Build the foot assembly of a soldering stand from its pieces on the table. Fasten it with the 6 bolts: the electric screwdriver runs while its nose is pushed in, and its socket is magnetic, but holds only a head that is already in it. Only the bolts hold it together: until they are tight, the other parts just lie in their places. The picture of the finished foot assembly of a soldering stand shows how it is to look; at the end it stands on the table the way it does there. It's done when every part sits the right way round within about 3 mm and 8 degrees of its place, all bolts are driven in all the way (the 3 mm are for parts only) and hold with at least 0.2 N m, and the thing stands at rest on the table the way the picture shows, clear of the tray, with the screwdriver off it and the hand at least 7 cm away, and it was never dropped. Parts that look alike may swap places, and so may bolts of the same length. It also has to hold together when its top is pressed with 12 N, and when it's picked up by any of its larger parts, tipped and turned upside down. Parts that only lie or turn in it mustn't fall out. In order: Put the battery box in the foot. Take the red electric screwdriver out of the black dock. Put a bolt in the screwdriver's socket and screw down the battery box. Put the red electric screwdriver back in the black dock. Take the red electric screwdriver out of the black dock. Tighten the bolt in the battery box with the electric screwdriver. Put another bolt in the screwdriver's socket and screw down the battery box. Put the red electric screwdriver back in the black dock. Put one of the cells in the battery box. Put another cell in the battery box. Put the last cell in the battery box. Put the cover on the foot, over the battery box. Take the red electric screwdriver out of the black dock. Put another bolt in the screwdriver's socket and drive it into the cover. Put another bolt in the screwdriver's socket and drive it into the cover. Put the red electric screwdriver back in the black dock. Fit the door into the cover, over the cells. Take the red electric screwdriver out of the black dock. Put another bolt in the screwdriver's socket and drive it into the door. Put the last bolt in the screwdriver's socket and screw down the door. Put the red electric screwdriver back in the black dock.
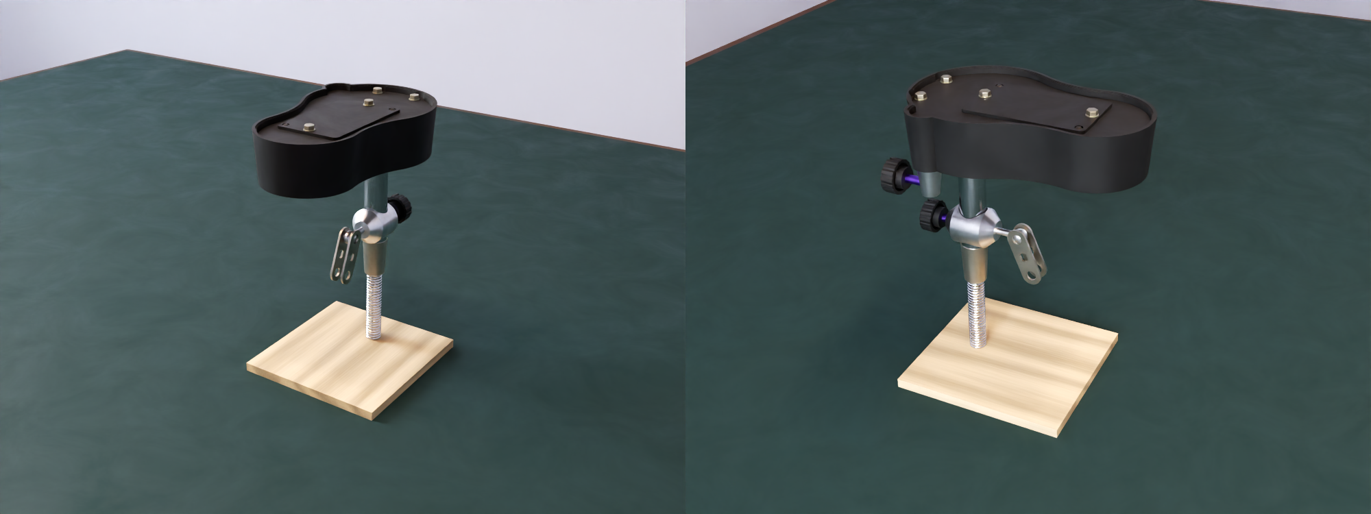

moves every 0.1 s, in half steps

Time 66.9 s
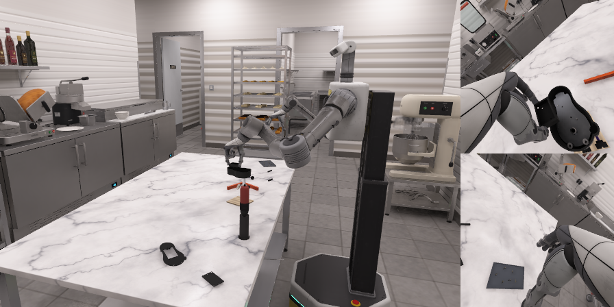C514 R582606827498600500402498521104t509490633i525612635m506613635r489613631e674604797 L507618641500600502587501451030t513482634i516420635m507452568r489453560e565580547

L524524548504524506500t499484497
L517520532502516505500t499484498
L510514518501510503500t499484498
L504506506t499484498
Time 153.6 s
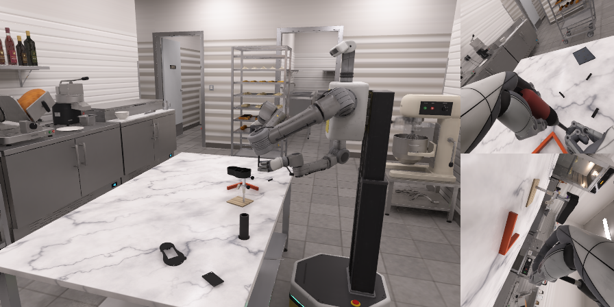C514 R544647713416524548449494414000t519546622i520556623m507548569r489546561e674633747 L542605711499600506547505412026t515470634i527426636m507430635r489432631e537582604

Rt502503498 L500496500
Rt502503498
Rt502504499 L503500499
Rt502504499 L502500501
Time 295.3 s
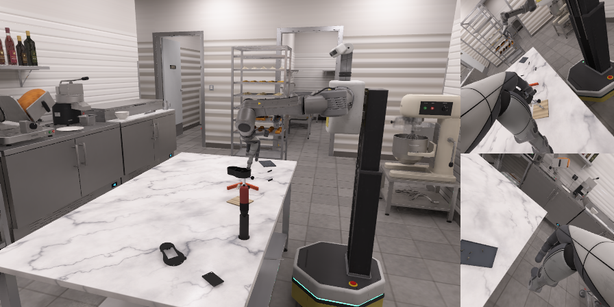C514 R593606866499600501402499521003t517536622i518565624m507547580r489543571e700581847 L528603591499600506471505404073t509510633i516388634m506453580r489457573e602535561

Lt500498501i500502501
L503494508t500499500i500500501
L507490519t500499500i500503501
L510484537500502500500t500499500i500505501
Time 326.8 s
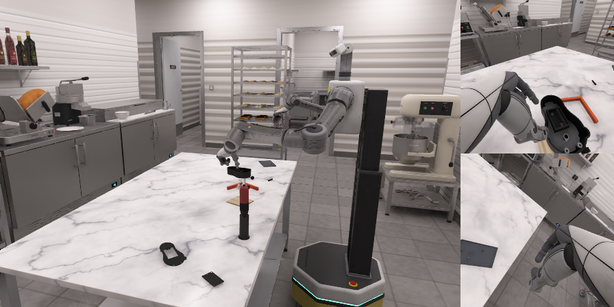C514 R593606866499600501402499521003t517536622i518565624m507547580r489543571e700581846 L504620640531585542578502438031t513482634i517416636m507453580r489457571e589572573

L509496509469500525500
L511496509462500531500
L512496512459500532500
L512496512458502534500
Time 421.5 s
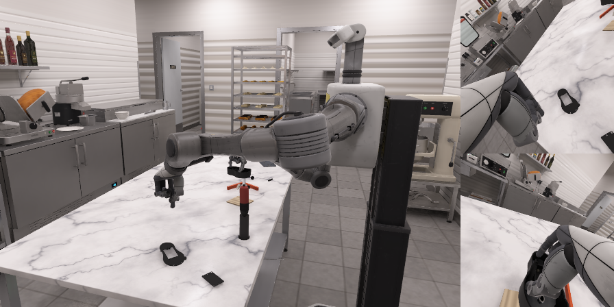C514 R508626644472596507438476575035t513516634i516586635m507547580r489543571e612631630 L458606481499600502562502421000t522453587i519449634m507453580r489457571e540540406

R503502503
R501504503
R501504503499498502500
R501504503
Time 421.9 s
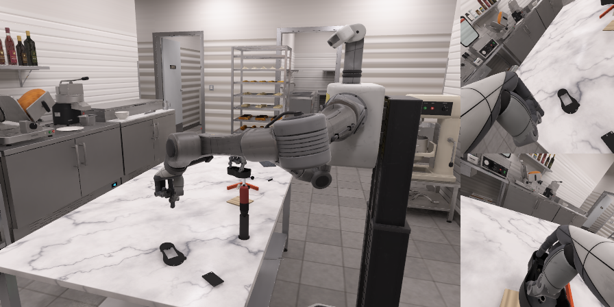C514 R508627645471595507438476574035t513516634i516586635m507547580r489543571e612631630 L458606481499600502562502421000t522453587i519449634m507453580r489457571e540540406

R501504503
Re499498506
R502502501
R502502501
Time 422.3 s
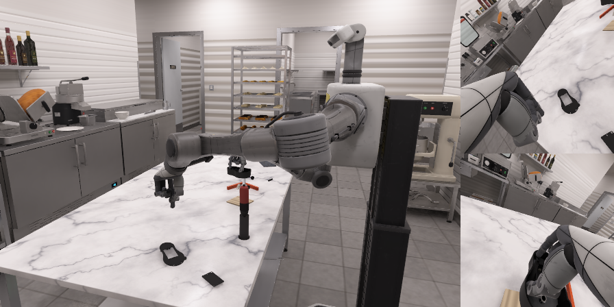C514 R508628645471595507438476574035t513516634i516586635m507547580r489543571e613631631 L458606481499600502562502421000t522453587i519449634m507453580r489457571e540540406

R504502502
hold
hold
R501500503
hold
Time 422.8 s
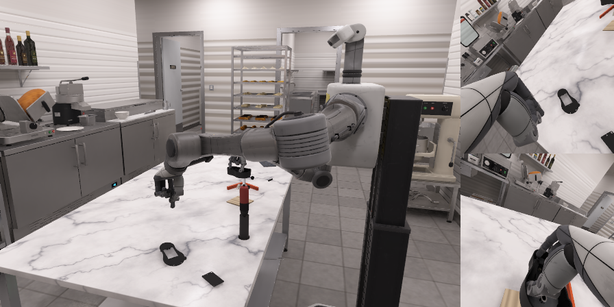C514 R508628645471595507438476574035t513516634i516586635m507547580r489543571e613631631 L458606481499600502562502421000t522453587i519449634m507453580r489457571e540540406

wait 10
Rt500501501
hold
hold
R502500501
hold
hold
Rt500500499
hold
Rt500499499
hold
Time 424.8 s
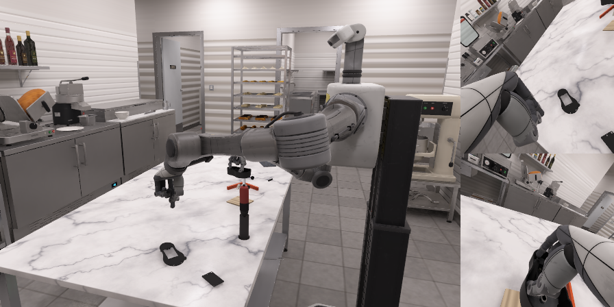C514 R508628645471595507438476574034t513516634i516586635m507547580r489543571e613631631 L458606481499600502562502421000t522453587i519449634m507453580r489457571e540540407

Rt500499500
hold
hold
hold
hold
hold
hold
hold
Rt500500501
hold
hold
hold
hold
hold
hold
hold
Rt500499499
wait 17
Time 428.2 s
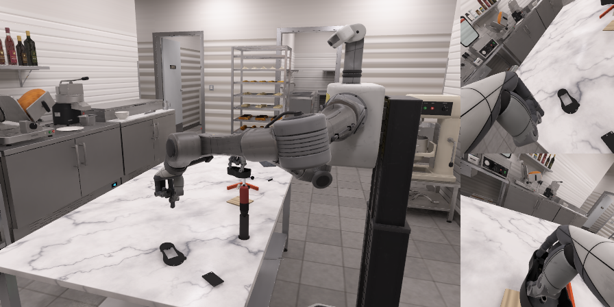C514 R508628645471595507438476574035t513515634i516586635m507547580r489543571e613631631 L458606481499600502562502421000t522453587i519449634m507453580r489457571e540540406

R501498503501500498500
R500498504
hold
R501498503
R501498503
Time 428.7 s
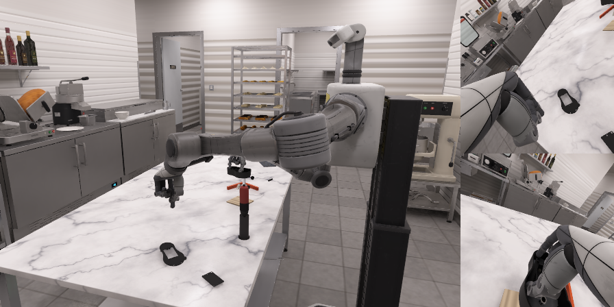C514 R508628645472596507437476574035t513515634i516586635m507547580r489543571e612630631 L458606481499600502562502421000t522453587i519449634m507453580r489457571e540540406

R501498503
R500498504
hold
R499498502t500501500
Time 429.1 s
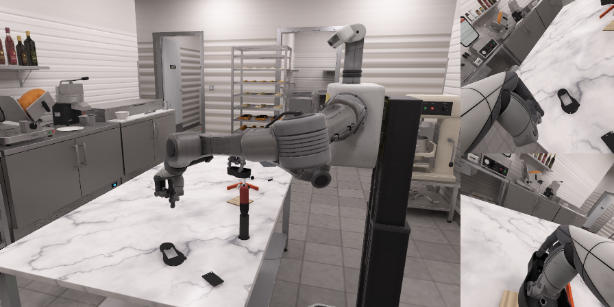C514 R507628646472596507437476574035t513515634i516586635m507547580r489543571e612630631 L458606481499600502562502421000t522453587i519449634m507453580r489457571e540540406

R499498502
hold
R501500503
hold
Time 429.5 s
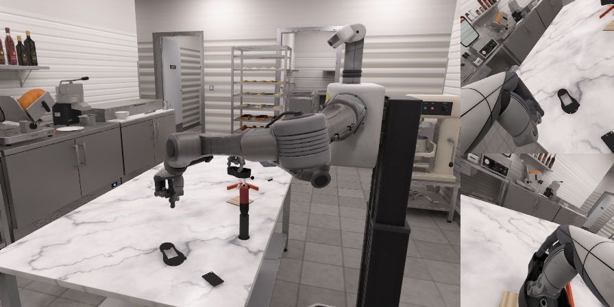C514 R507628646472596507437476574034t513516634i516586635m507547580r489543571e611630632 L458606481499600502562502421000t522453587i519449634m507453580r489457571e540540406

hold
hold
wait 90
R503500503
hold
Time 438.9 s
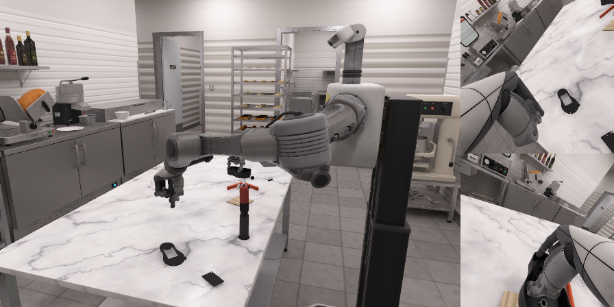C514 R507628646472596507437476574034t513516634i516586635m507547580r489543571e611630632 L458606481499600502562502421000t522453587i519449634m507453580r489457571e540540406

R501498503
hold
R501498503
R501500503
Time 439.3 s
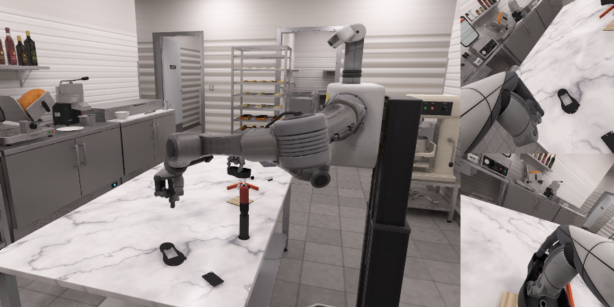C514 R506628646472596507437476574034t513516634i516586635m507547580r489543571e611630632 L458606481499600502562502421000t522453587i519449634m507453580r489457571e540540406

hold
hold
hold
Rt500500501
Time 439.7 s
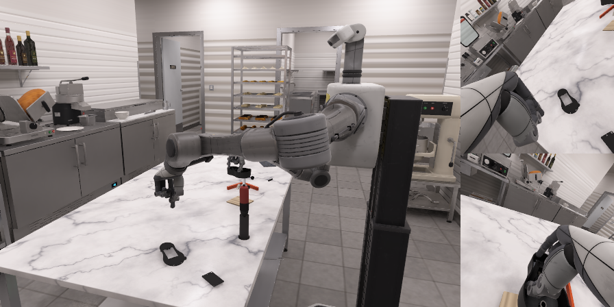C514 R506628646472596507437476574034t513516634i516586635m507547580r489543571e611630632 L458606481499600502562502421000t522453587i519449634m507453580r489457571e540540406

R503500499
hold
R504498500
hold
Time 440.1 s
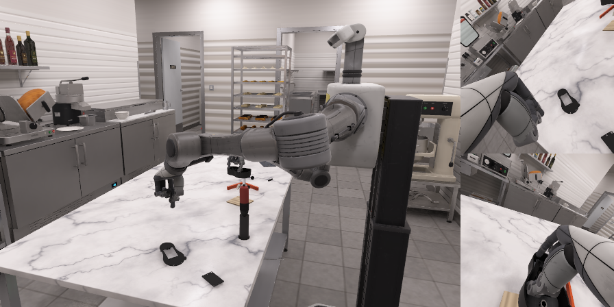C514 R506628646472596507437476574034t513516635i516586635m507547580r489543571e611630632 L458606481499600502562502421000t522453587i519449634m507453580r489457571e540540406

R504498500
R504500500
R505500498
hold
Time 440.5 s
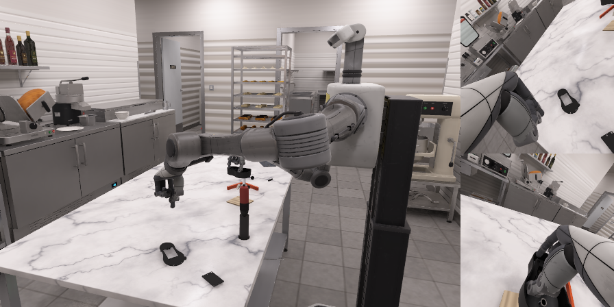C514 R507628646472596507437476574034t513516635i516586635m507547580r489543571e612630631 L458606481499600502562502421000t522453587i519449634m507453580r489457571e540540406

Rt500500499
R504498502
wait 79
R502498501
R502494501
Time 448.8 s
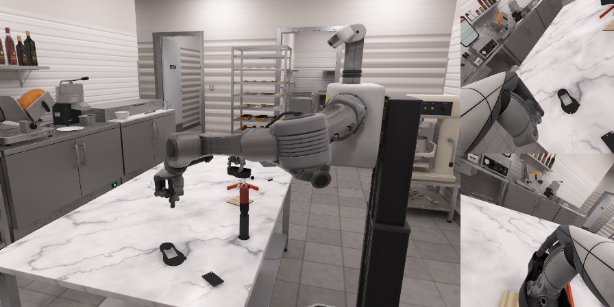C514 R507628646472596507437476574034t513516634i516586635m507547580r489543571e612630631 L458606481499600502562502421000t522453587i519449634m507453580r489457571e540540406

R504490502
R504484500
R504478502
R498474504
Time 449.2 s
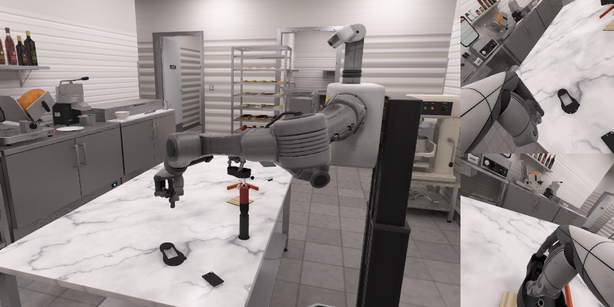C514 R507625645472596507437476574034t513516634i516586635m507547580r489543571e610630631 L458606481499600502562502421000t522453587i519449634m507453580r489457571e540540406

R493474510
R487478520
R481484529
R475490531e472488523
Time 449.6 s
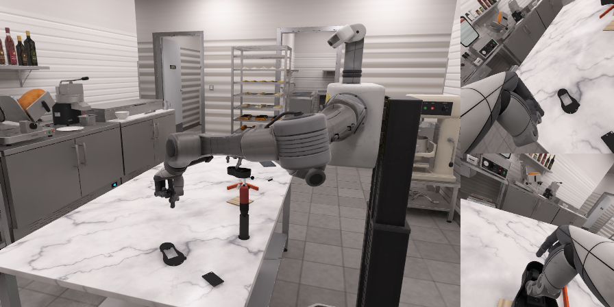C514 R504620649472596507437476574034t513516634i516586635m507547580r489543571e605628634 L458606481499600502562502421000t522453587i519449634m507453580r489457571e540540406

R474494528
R480498524
R488502517
R497504507
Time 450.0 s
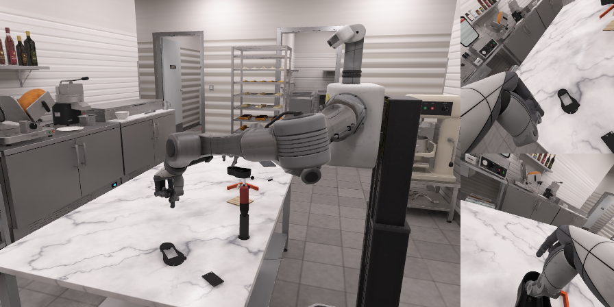C514 R499620654472596507437476574034t513516634i516586635m507547580r489543571e602627637 L458606481499600502562502421000t522453587i519449634m507453580r489457571e540539406

R501504503
hold
R501502503
hold
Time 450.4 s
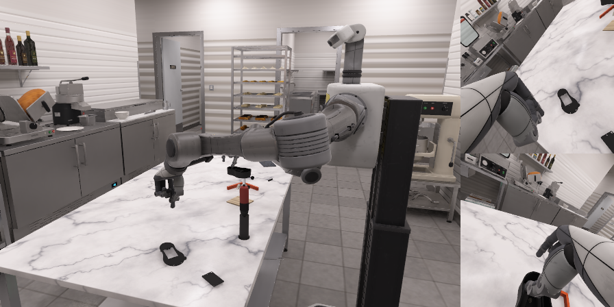C514 R499621654472596507437476574034t513516634i516586635m507547580r489543571e602627637 L458606481499600502562502421000t522453587i519449634m507453580r489457571e540539406

R502502501
R502502501
R502504501
hold
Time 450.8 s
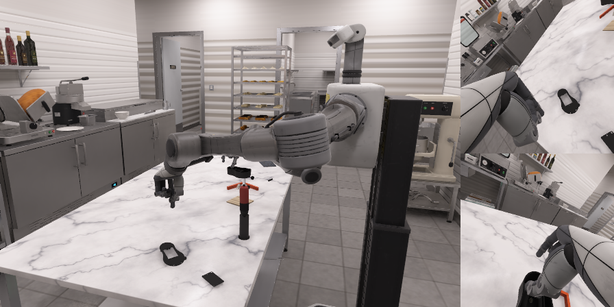C514 R499622654472596507437476574034t513516634i516586635m507547580r489543571e602627637 L458606481499600502562502421000t522453587i519449634m507453580r489457571e540540406

R504502502
hold
hold
hold
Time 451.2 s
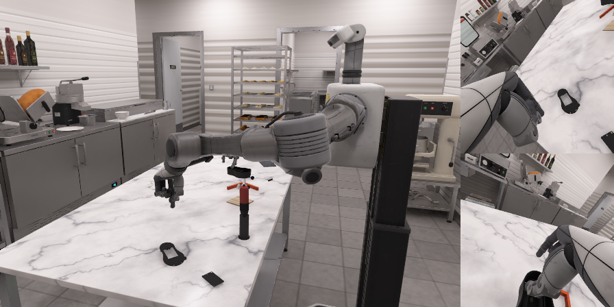C514 R499622654472596507437476574034t513516634i516586635m507547580r489543571e603627637 L458606481499600502562502421000t522453587i519449634m507453580r489457571e540540406

R502496501
R502494501
R502492501
R506490501
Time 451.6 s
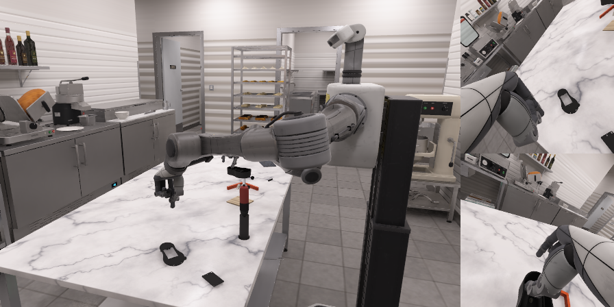C514 R499621654472596507437476574034t513516634i516586635m507547580r489543571e602627637 L458606481499600502562502421000t522453587i519449634m507453580r489457571e540540406

R511488494
R519492487
R525500478
R531504475
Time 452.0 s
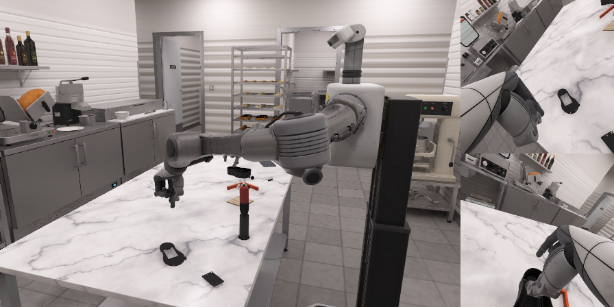C514 R502620651472596507437476574034t513516634i516586635m507547580r489543571e604628635 L458606481499600502562502421000t522453587i519449634m507453580r489457571e540539406

R532506473e523508488
R526510477
R518512484
R510512492
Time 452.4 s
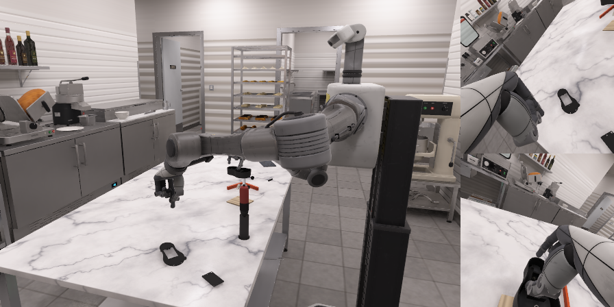C514 R507622646472596508437476574034t513516634i516586635m507547580r489543571e609630633 L458606481499600502562502421000t522453587i519449634m507453580r489457571e540540406

R506510496500500500500
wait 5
R502500501
hold
hold
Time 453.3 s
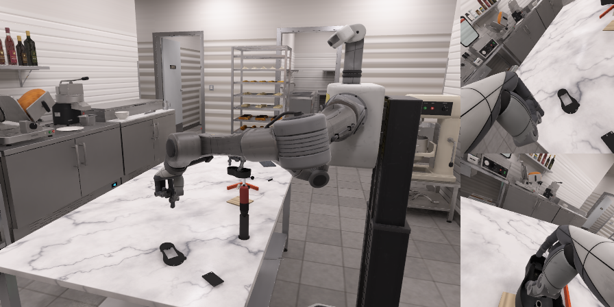C514 R508624645472596508437476574034t513516634i516586635m507547580r489543571e610630632 L458606481499600502562502421000t522453587i519449634m507453580r489457571e540540406

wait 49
R502500501
R502502501i500499500
R502506501t500502500i500497500
R503506499t501509499i501491499m500500498r500500498
R503506499t501516498i501484498m500500496r500500497
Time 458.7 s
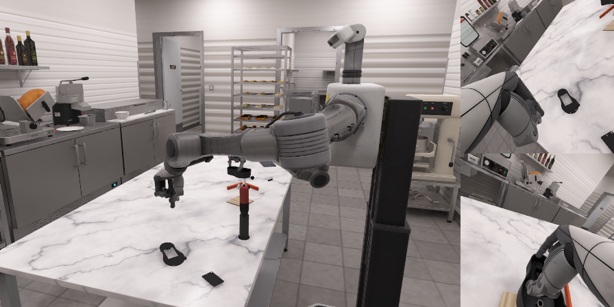C514 R507625645472596508437476574029t513519633i517582635m507547580r489543571e610630631 L458606481499600502562502421000t522453587i519449634m507453580r489457571e540540406

R504508502500498500500t500498501i500503501m500500501r500500501
R504508502i499508501r500500502
R502506501
R502506501
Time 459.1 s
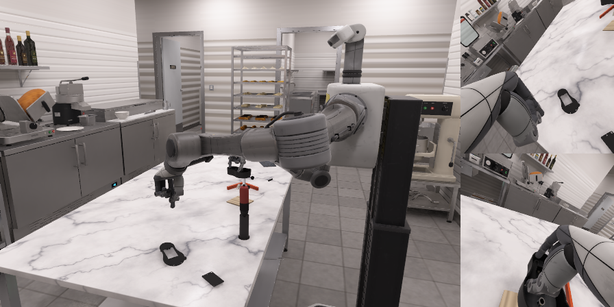C514 R507626645472596507437476573031t513518634i516583635m507547580r489543571e611630631 L458606481499600502562502421000t522453587i519449634m507453580r489457571e540540406

R502506501
R504504502
R504502502
R504502502
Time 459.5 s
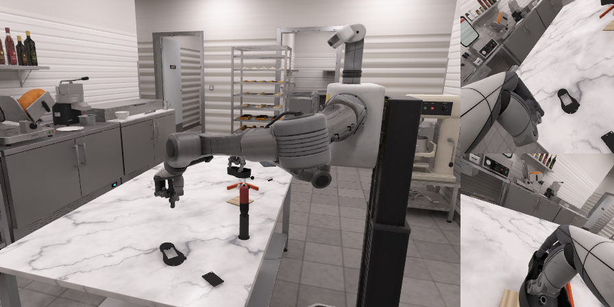C514 R508628645472596507437476573032t513517634i516584635m507547581r489543571e612631631 L458606481499600502562502421000t522453587i519449634m507453580r489457571e540540406

hold
R502500501
hold
hold
hold
Rt500500499
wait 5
Rt500500501
hold
hold
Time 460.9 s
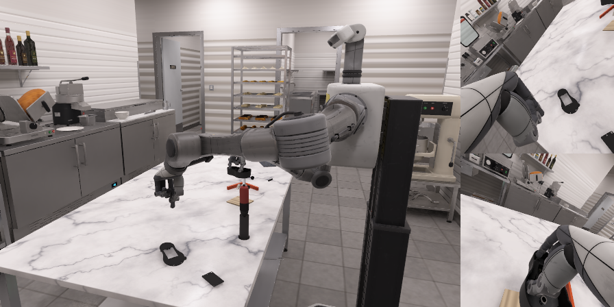C514 R508628645472596507437476573032t513517634i516584635m507547581r489543571e612631631 L458606481499600502562502421000t522453587i519449634m507453580r489457571e540540406

hold
hold
hold
hold
hold
hold
Rt500500499
hold
hold
hold
hold
Rt500500501
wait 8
Rt500499499
hold
Rt500499500
hold
hold
hold
hold
Rt500500501
Rt500501500
Rt500501500
